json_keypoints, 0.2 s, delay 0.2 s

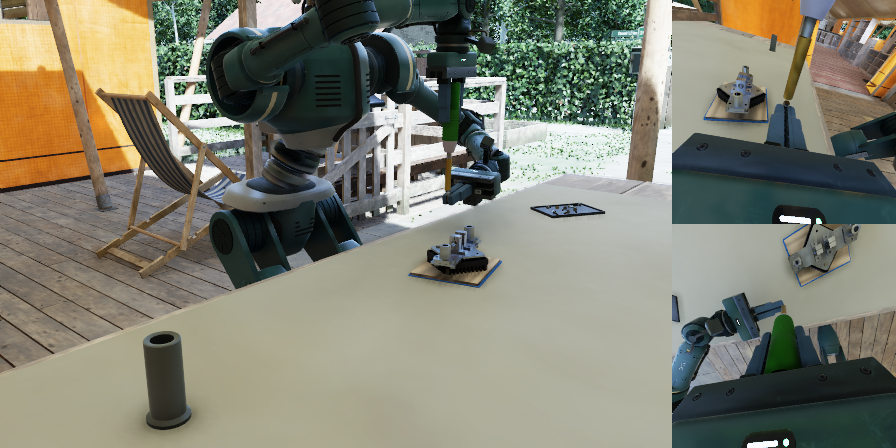R 350 54 264, 0 0 -100, 0 -100 0, 31. L 351 66 94, 4 -98 -18, -100 -4 0, 3. Base. Camera 1005 -1003 379, -65 71 -26, 74 67 -1
{"right": {"points": [350.1, 53.7, 384.1, 350.0, 79.1, 264.1, 350.0, 28.0, 264.2]}, "left": {"points": [346.3, 183.9, 115.1, 339.3, 65.5, 93.9, 362.0, 66.3, 93.9]}, "base": [0.0, 0.0, 0.000]}

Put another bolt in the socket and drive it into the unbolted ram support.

{"right": {"points": [351.3, 42.4, 390.4, 351.2, 52.4, 270.4, 351.2, 32.4, 270.4]}, "left": {"points": [345.7, 183.4, 114.2, 340.2, 65.1, 92.9, 360.1, 65.8, 92.8]}}
